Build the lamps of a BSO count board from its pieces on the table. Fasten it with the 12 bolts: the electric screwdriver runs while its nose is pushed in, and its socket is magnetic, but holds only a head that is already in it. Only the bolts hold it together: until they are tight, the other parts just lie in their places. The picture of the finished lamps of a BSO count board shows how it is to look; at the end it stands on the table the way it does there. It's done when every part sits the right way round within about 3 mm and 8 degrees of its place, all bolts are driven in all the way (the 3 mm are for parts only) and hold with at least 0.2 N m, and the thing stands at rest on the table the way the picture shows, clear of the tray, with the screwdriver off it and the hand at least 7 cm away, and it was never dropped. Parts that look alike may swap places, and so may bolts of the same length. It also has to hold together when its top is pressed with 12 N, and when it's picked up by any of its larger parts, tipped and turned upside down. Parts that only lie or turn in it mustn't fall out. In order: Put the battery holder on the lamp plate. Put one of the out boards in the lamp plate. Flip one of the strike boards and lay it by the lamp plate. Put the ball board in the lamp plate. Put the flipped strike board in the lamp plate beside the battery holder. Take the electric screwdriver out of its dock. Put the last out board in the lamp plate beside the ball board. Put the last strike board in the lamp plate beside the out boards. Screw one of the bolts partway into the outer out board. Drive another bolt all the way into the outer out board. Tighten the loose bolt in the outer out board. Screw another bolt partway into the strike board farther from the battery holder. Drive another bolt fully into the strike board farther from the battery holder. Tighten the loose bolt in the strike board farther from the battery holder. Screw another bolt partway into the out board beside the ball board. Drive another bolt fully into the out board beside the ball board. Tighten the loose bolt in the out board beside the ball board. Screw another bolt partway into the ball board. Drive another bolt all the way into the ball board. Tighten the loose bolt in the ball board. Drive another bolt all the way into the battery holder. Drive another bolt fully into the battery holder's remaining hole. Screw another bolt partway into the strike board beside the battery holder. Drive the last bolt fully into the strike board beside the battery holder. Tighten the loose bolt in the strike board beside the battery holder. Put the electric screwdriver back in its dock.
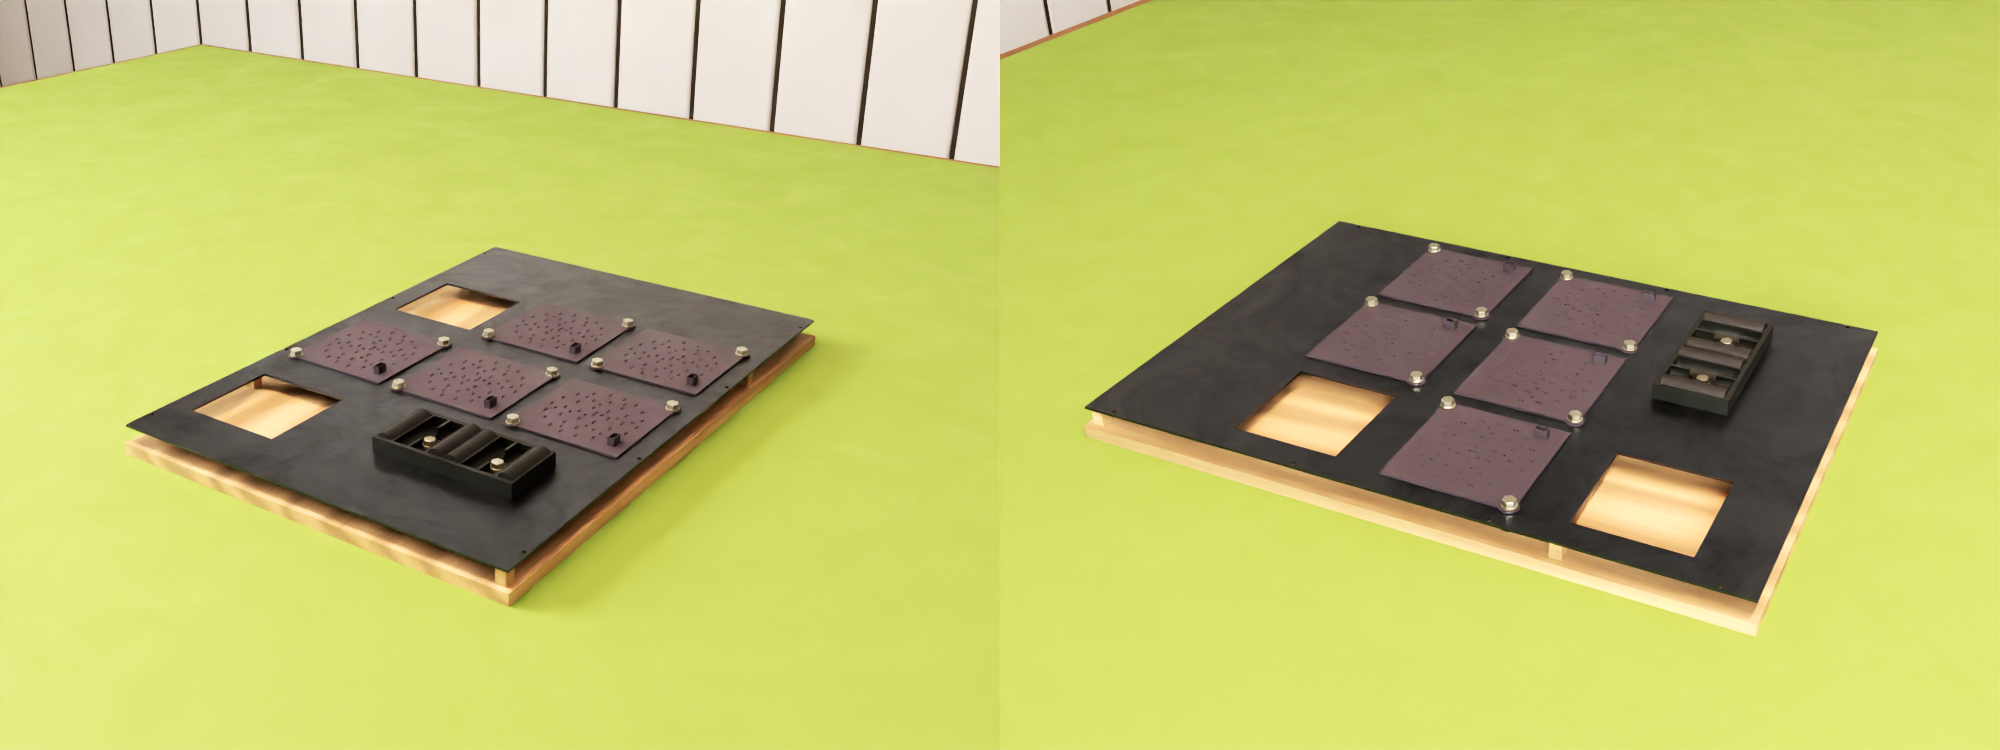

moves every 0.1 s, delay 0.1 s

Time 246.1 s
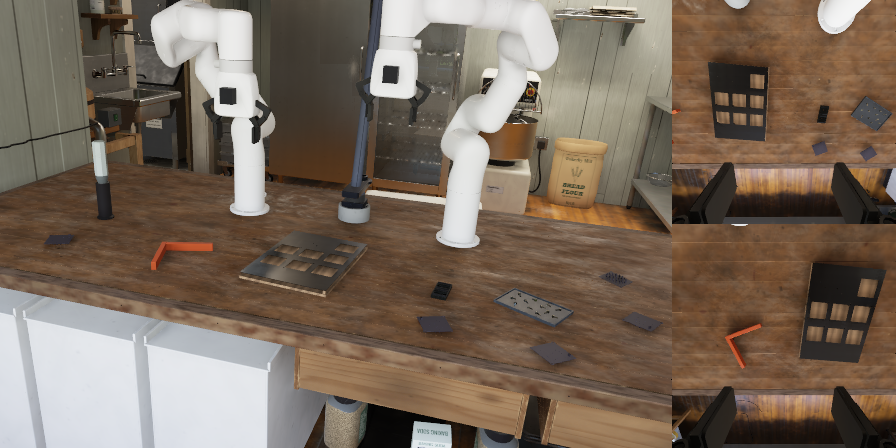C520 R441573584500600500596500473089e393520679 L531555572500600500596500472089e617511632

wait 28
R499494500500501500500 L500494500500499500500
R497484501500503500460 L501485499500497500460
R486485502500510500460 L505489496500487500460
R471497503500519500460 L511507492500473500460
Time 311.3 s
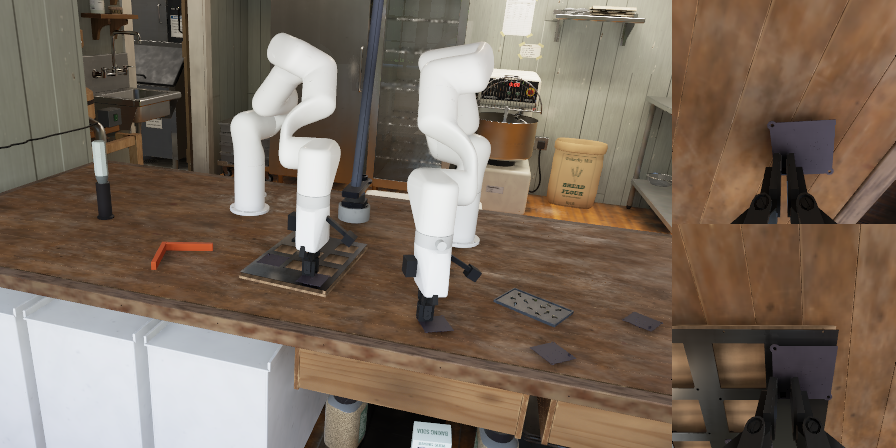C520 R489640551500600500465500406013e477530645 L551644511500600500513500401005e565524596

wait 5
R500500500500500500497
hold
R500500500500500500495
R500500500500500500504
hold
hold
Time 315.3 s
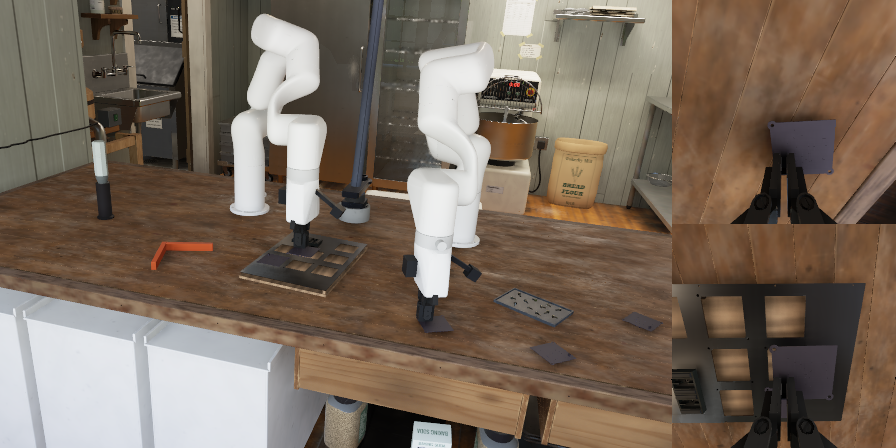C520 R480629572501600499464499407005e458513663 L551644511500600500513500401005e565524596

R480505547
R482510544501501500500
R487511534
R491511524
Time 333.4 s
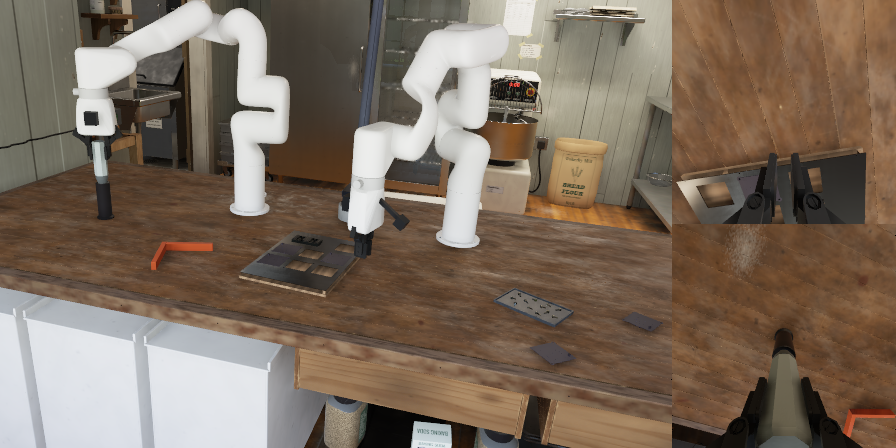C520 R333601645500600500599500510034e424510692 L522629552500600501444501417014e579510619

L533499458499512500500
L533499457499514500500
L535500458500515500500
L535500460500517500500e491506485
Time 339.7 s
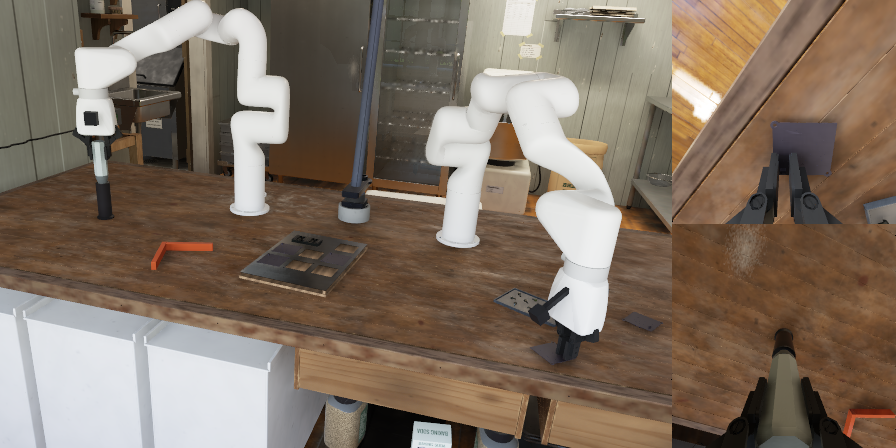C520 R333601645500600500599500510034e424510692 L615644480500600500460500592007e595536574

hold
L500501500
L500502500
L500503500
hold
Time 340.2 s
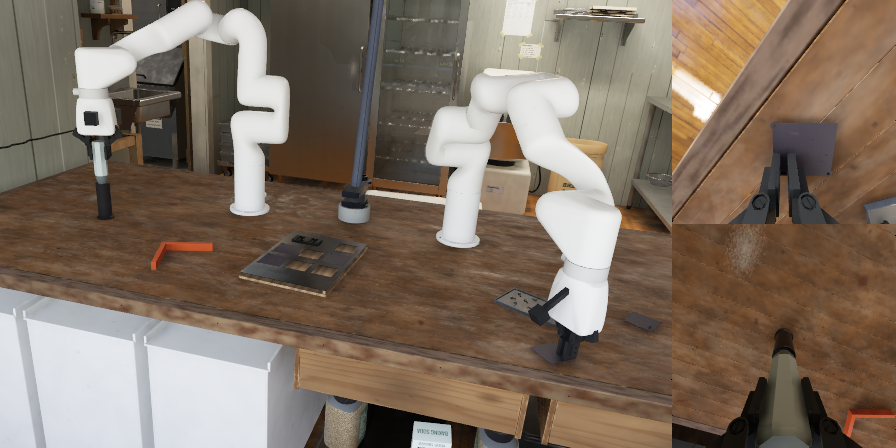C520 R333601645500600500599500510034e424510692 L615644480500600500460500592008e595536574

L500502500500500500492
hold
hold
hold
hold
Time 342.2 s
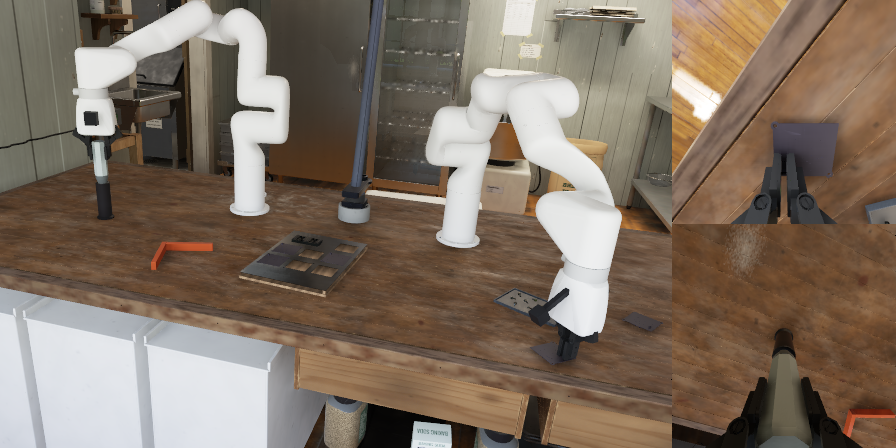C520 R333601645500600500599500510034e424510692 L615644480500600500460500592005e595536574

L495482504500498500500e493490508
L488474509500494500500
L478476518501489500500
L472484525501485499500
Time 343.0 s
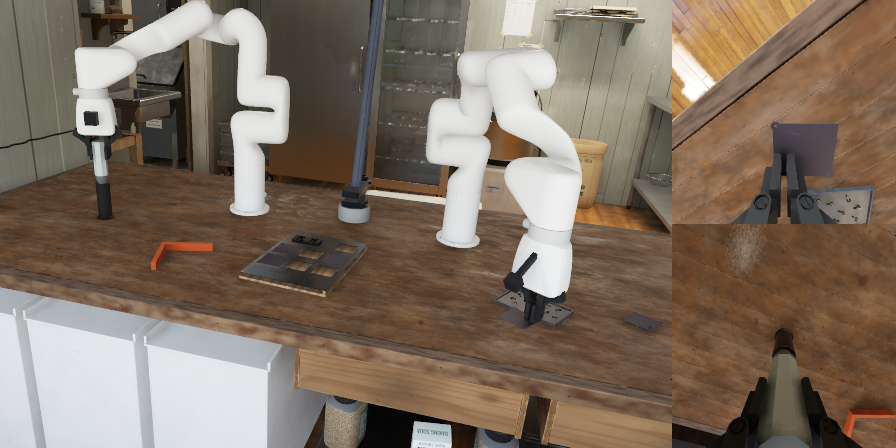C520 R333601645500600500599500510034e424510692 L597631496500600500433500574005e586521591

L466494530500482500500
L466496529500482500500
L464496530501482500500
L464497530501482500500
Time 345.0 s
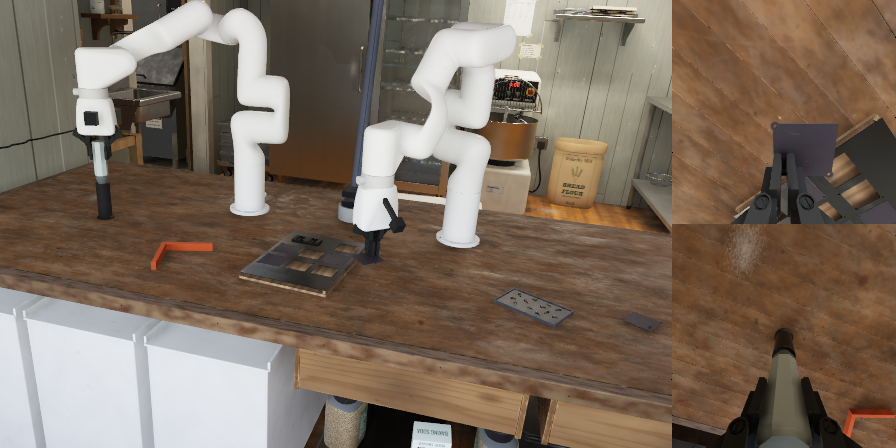C520 R333601645500600500599500510034e424510692 L521629561501600500416501446005e583509622

L465502529500482501500
L464502530500482501500
L467503530500482500500
L465503530500481500500
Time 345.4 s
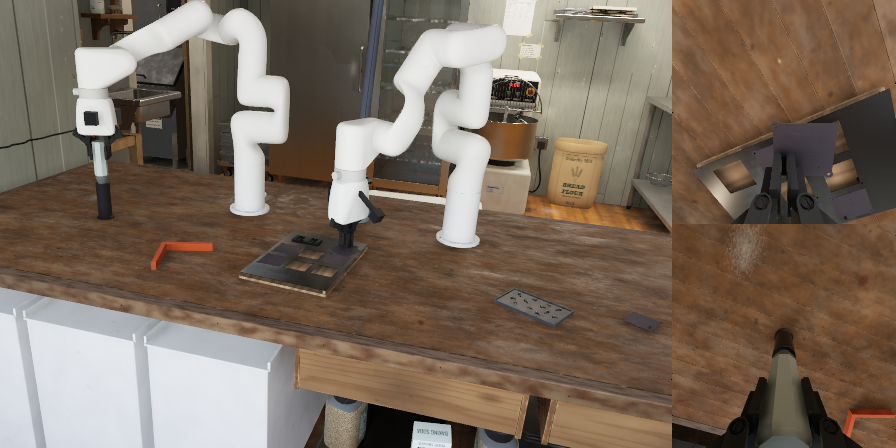C520 R333601645500600500599500510034e424510692 L506630574500600500434500425005e578510622

L466504529500482500500
L468506527500483501500
L472508524500486501500
L479513518501489500500
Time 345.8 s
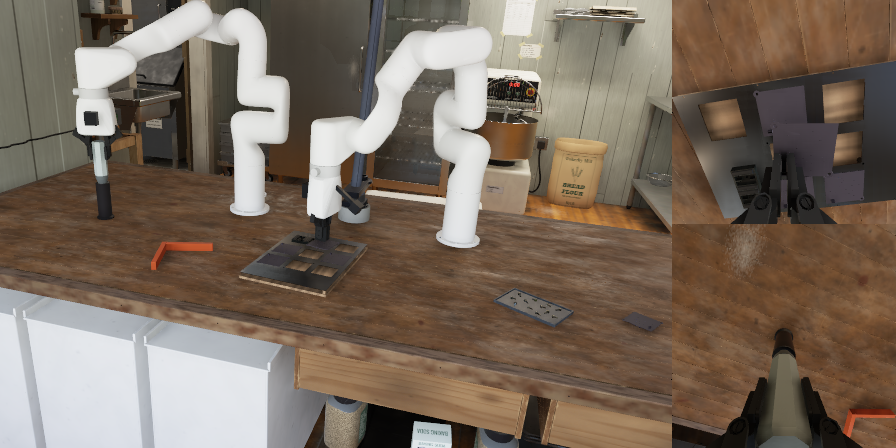C520 R333601645500600500599500510034e424510692 L492632586500600500456500410005e570512622

L486514512500493500500
L494513505500496500500
L497508503
hold
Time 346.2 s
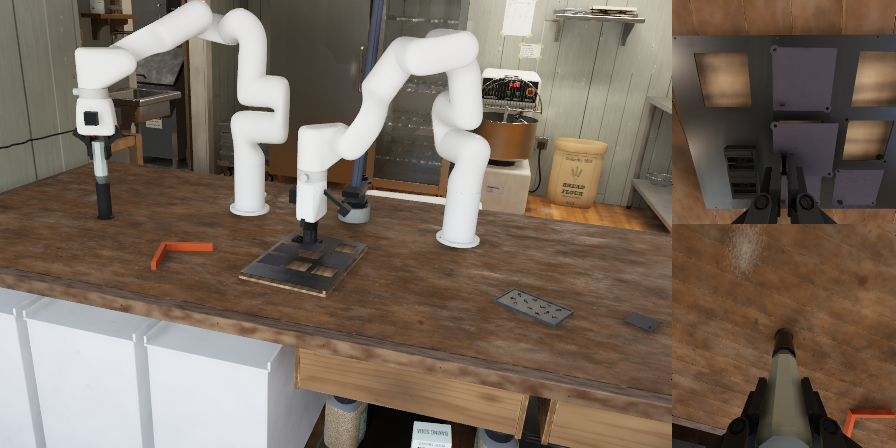C520 R333601645500600500599500510034e424510692 L486637591500600500464500407005e565514621

hold
hold
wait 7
L500501500
L500504500
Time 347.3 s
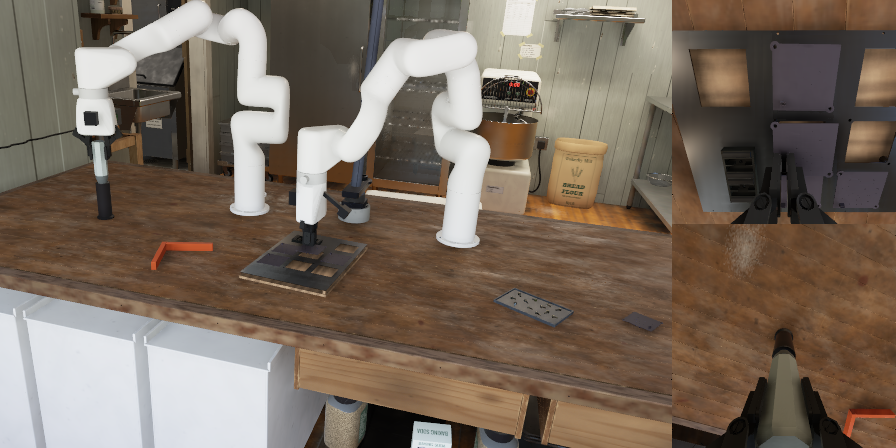C520 R333601645500600500599500510034e424510692 L486638591500600500464500407005e565514620

L500507501
L500507501e495502502
L500506500
L500505499
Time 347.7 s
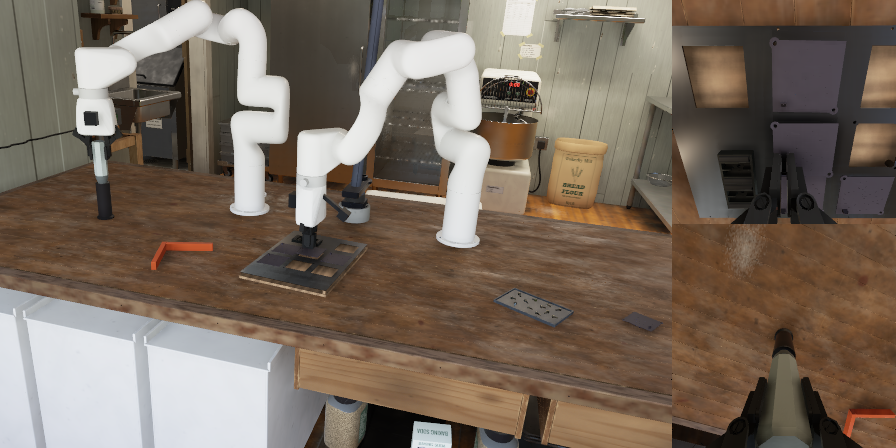C520 R333601645500600500599500510034e424510692 L486640591500600500464500407005e563515621

L500504500
hold
hold
hold
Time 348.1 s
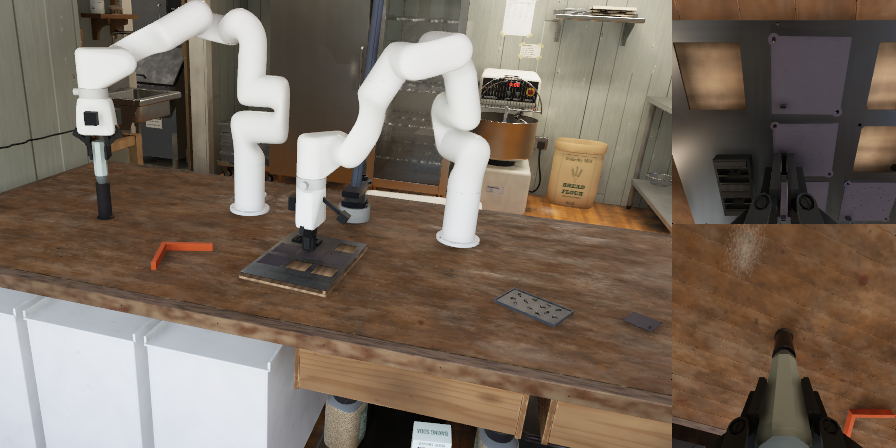C520 R333601645500600500599500510034e424510692 L486642591500600500464500407005e563516620

hold
hold
hold
hold
hold
hold
hold
hold
hold
hold
L501500499
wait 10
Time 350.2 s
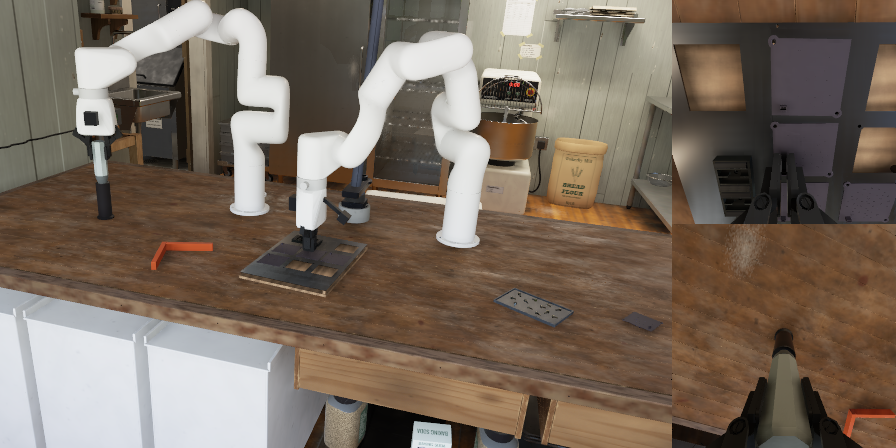C520 R333601645500600500599500510034e424510692 L487642591500600500464500407005e563516620

hold
hold
L500500500500500500514
L500500500500500500506
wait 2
L500501500
hold
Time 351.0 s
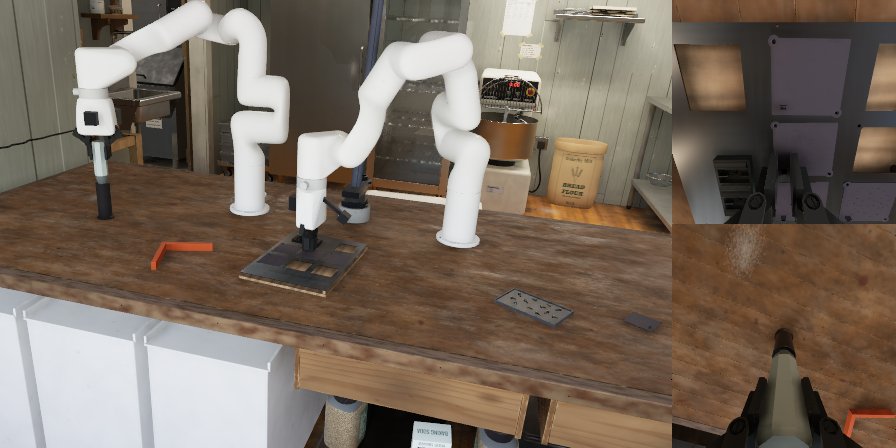C520 R333601645500600500599500510034e424510692 L487642591500600500464500407012e563516620

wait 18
L501497500
L503488499500502500500
L505479497500506500505
L512475494500514500500
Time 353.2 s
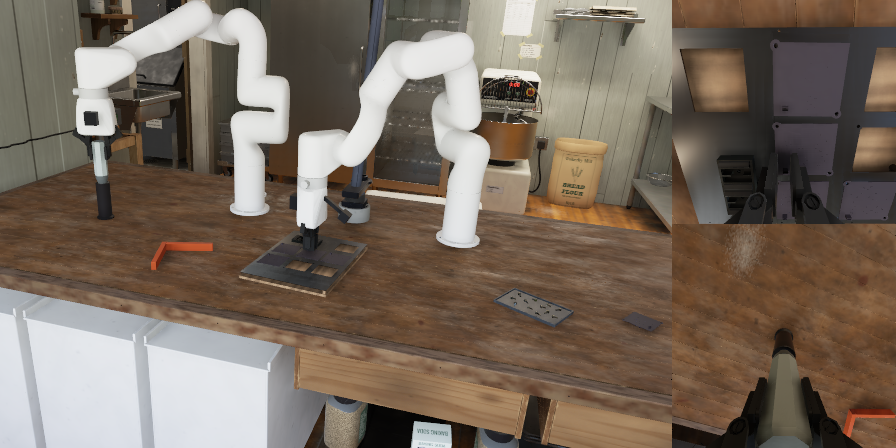C520 R333601645500600500599500510034e424510692 L487638591500600500462500408012e566514622

L521477491500520500500
L524480489500523500496
L526483489500525500500
L526486490500526500500
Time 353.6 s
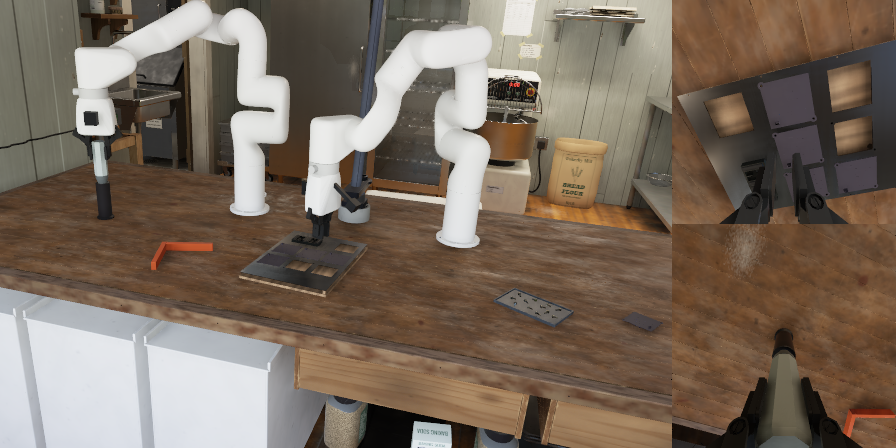C520 R333601645500600500599500510034e424510692 L496629587500600500435500424014e578510625

L527488489500526499500
L527488488500526499500
L528489487500526499500
L527490488500526500500
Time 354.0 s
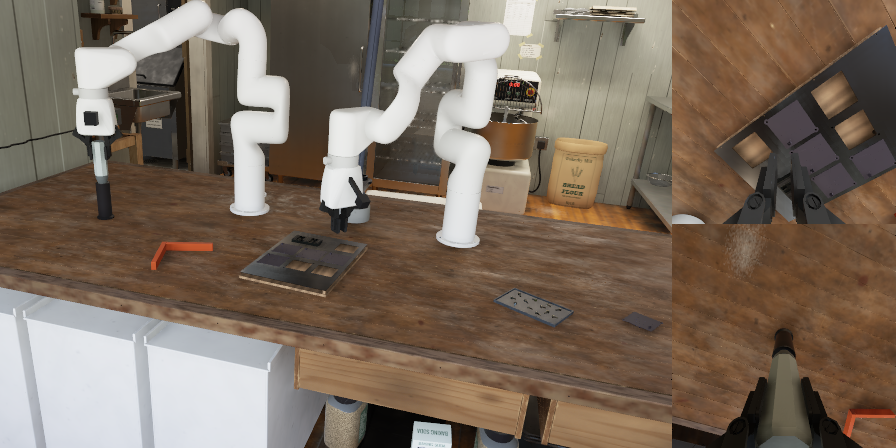C520 R333601645500600500599500510034e424510692 L508623582500600500411500455013e588508629

L527491488501526500500
L530490487501526499500
L529491488500526499500
L530492488500526500500
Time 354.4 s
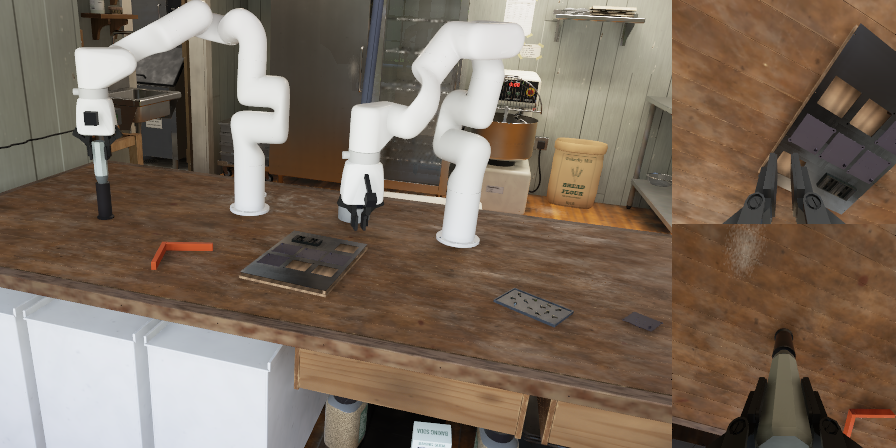C520 R333601645500600500599500510034e424510692 L521619576500600500400500493013e597508633

L531493487500526500500
L531493486500526500500
L532493487500526499500
L533493486500526500500e521504506
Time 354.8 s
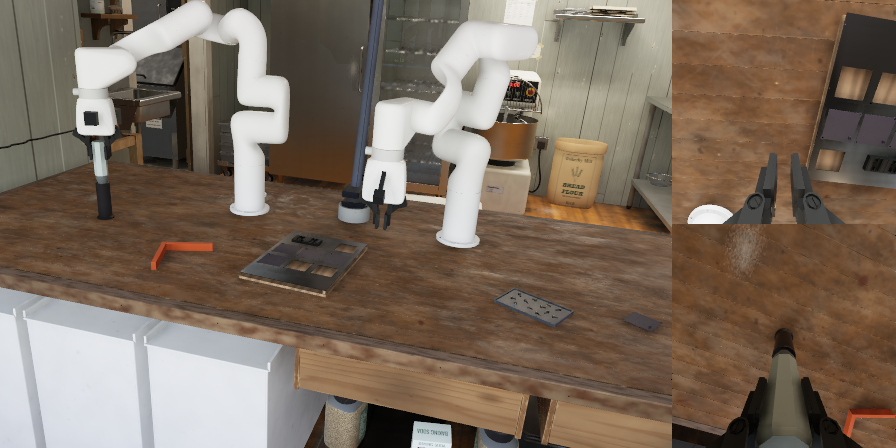C520 R333601645500600500599500510034e424510692 L534616571500600500405500532013e606509637

L533494486500526500500
L534495486500525499500
L535494485500525499500
L536496485500526500500
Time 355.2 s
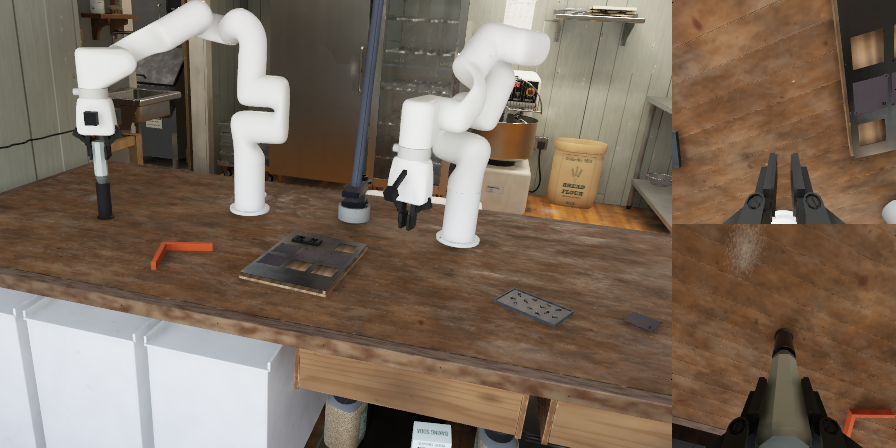C520 R333601645500600500599500510034e424510692 L549613565500600500425500566013e614511640

L537497484500526500500
L540498483500526499500
L539497483500526499500e514506503
L543498482500526500500
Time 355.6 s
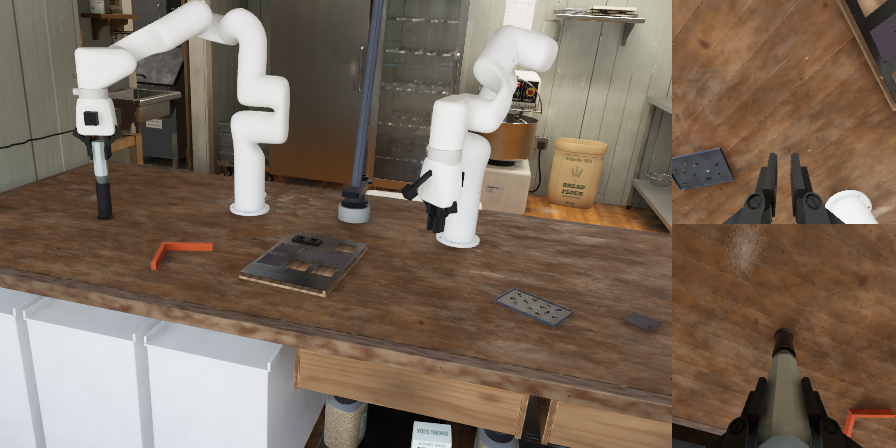C520 R333601645500600500599500510034e424510692 L566612558500600500457500590013e620513642

L544498482500526500500
L545500481500526499500
L547500479499525499500
L549501480499524500500e508503497
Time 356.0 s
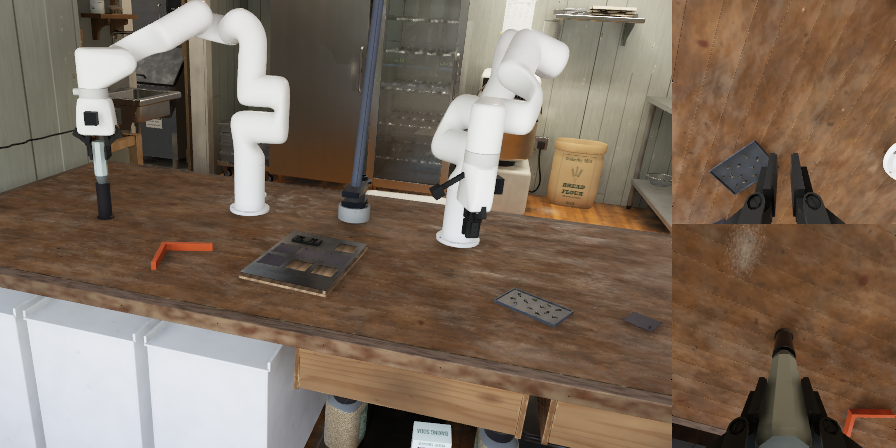C520 R333601645500600500599500510034e424510692 L585612549500600501495499600013e624514642

L549502480500523500500
L550503479500522499500
L548504479500521499500e504501487
L549505479499519500500
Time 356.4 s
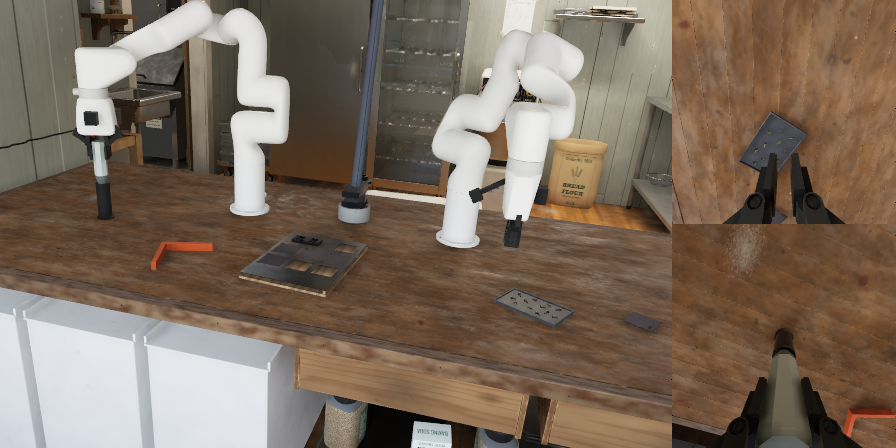C520 R333601645500600500599500510034e424510692 L607613540500600501529500596013e626515638

L549506479499518500500
L549507479500517499500
L547507479500515499500e514508481
L548507479499513500500
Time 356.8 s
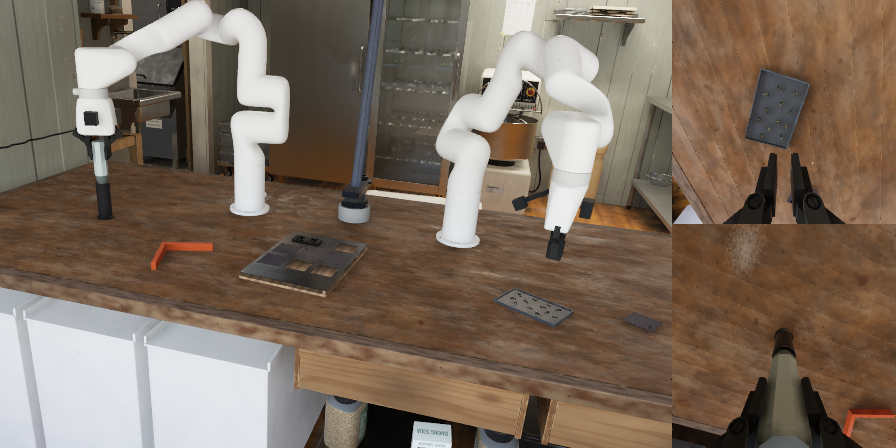C520 R333601645500600500599500510034e424510692 L628616531500600501554499584013e631517629

L549508479499512500500
L548510478499511499500
L547512479500509499500
L546513480500508500500
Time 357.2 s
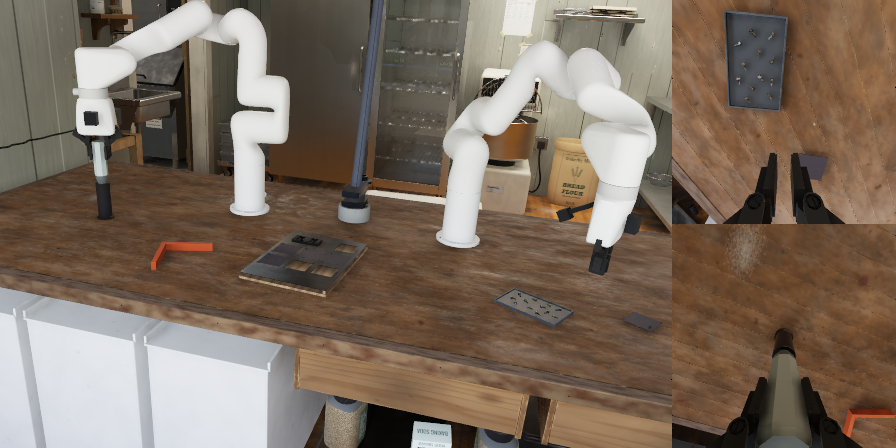C520 R333601645500600500599500511034e424510692 L650620522500600500568500574013e642526621

L542514481499506500500
L534515485499504499500
L525516489500504499500
L517516492
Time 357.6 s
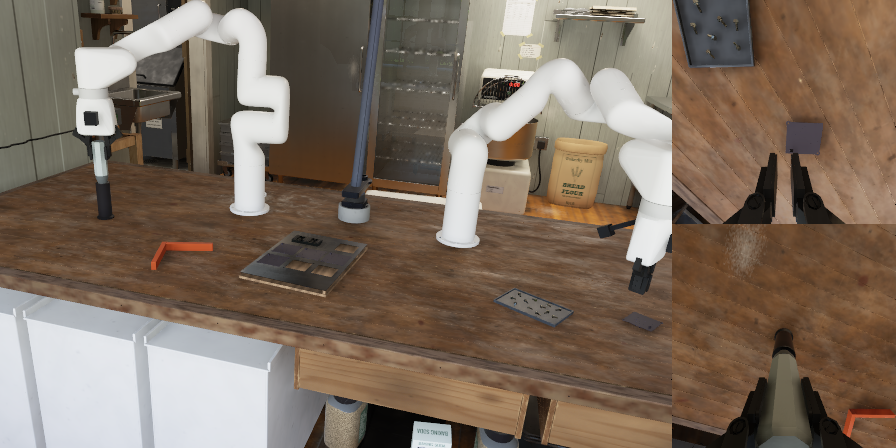C520 R333601645500600500599500510034e424510692 L667626515500600501574500567013e650536615

L510517495499501500500
L504513497
L501508500
L499503500500500499500
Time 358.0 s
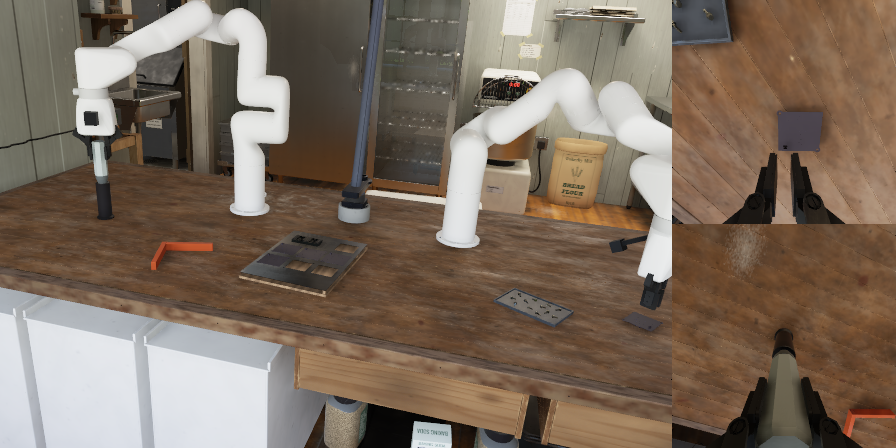C520 R333601645500600500599500510034e424510692 L671633513499600500575500566013e652540613

hold
hold
hold
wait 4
L500501500e498498498
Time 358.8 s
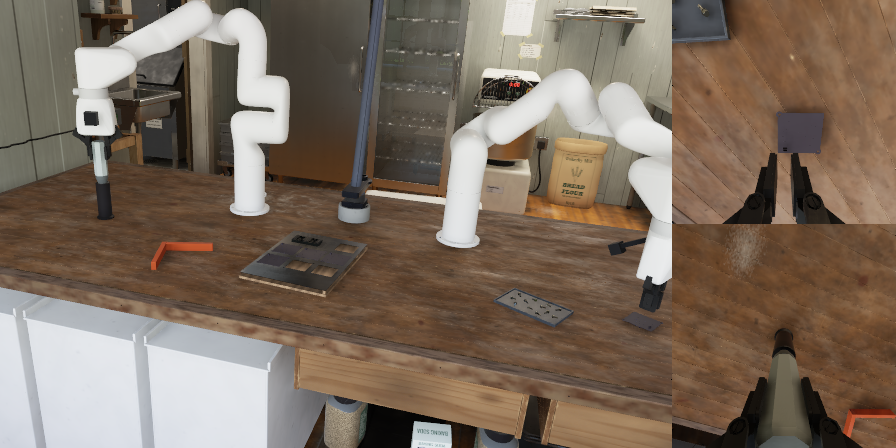C520 R333601645500600500599500510034e424510692 L671633513500600500575500566013e652540613

L501508499
L502514499
L503517500
L502515499
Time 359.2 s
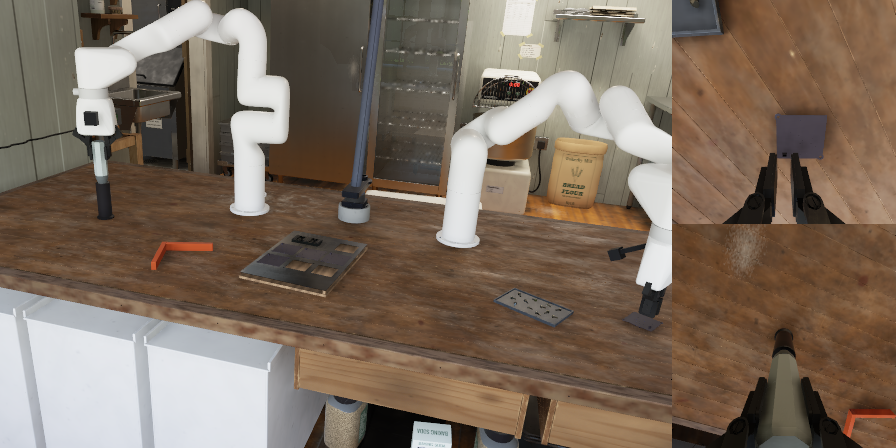C520 R333601645500600500599500510034e424510692 L671638513500600500575500566013e653541612

L500513499
L501511500
L501509501
L500506500
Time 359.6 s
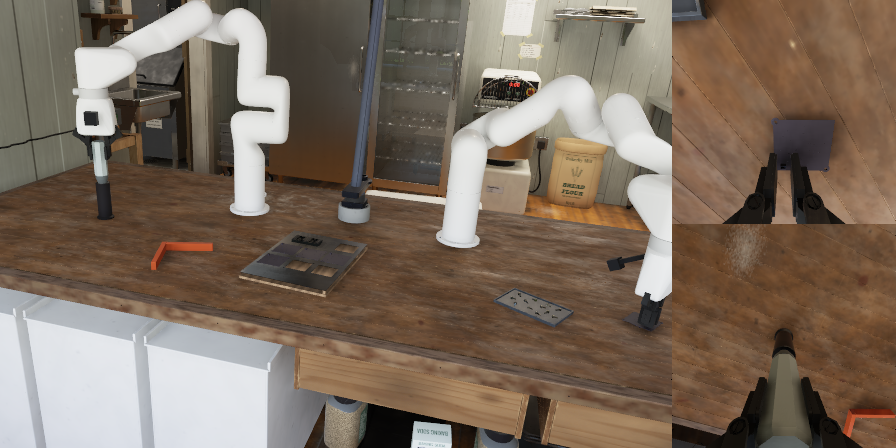C520 R333601645500600500599500510034e424510692 L672643513500600500575500566013e654544611

hold
hold
hold
hold
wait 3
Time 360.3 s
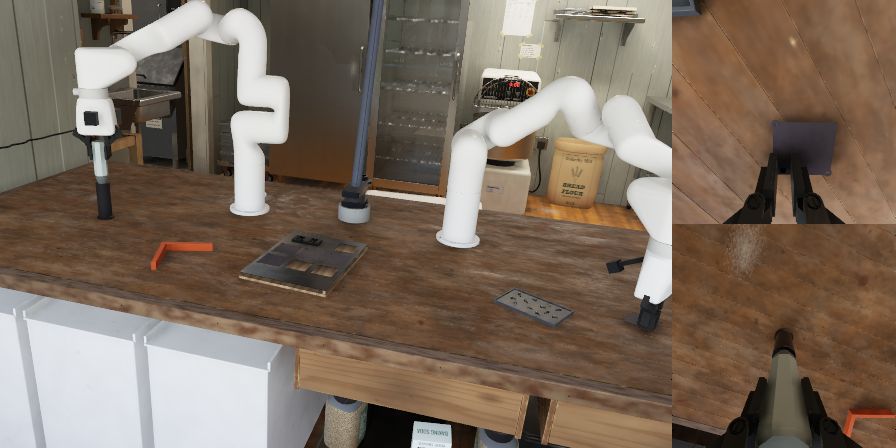C520 R333601645500600500599500510034e424510692 L672644513500600500575500566013e654544610

hold
L500500500500500500497
hold
L500500500500500500495
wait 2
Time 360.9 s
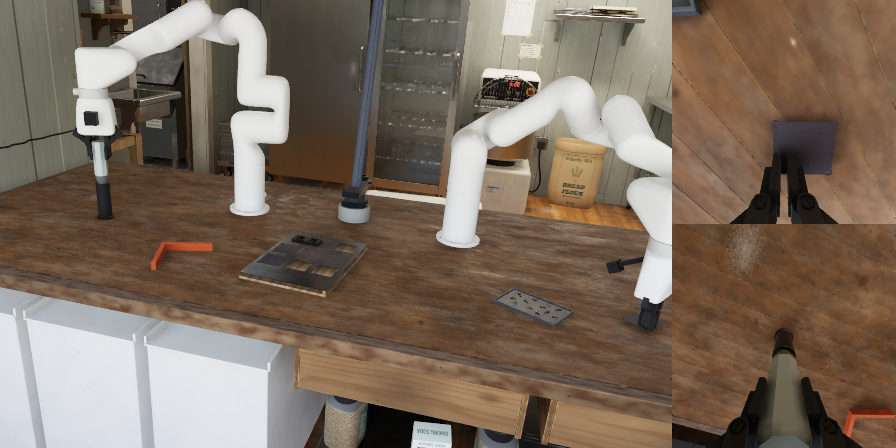C520 R333601645500600500599500510034e424510692 L672644513500600500575500566007e654544610

L499501500
L499502500
hold
hold
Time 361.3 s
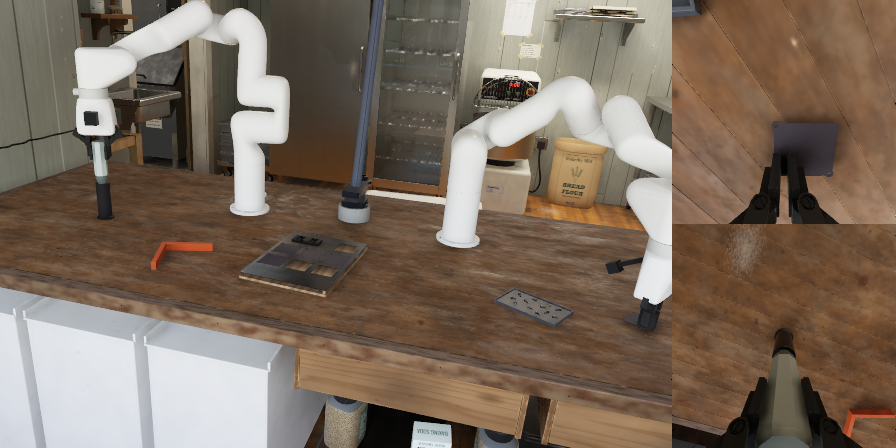C520 R333601645500600500599500510034e424510692 L671644513500600500575500566007e654544610

L500502500500500500493
hold
hold
hold
L500502500
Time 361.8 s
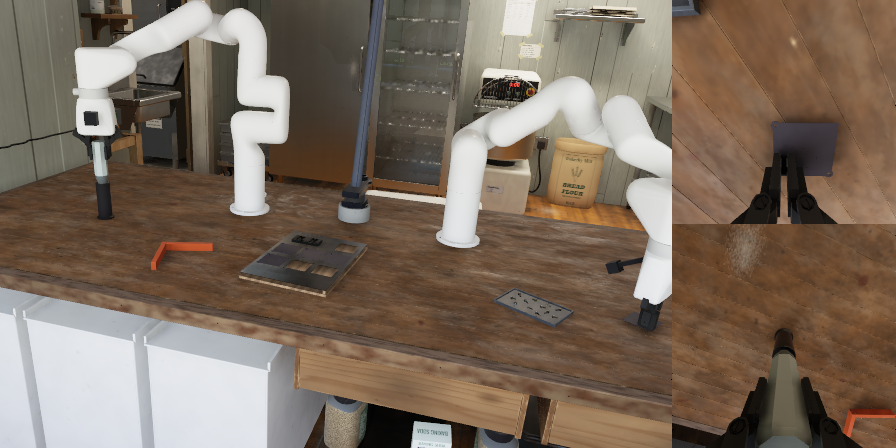C520 R333601645500600500599500510034e424510692 L672644513500600500575500566005e654544610

hold
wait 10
L500501500
L498494501
L496484501500498500500
